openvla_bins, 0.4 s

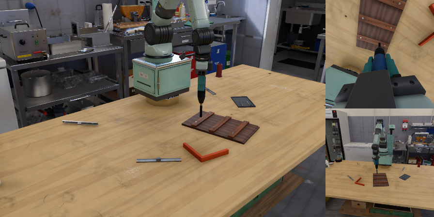R 174 -101 1373, 3 90 44, -15 44 -89, 36. Camera 647, 0 -92 -40

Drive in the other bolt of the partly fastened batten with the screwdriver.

121 136 119 121 126 132 71
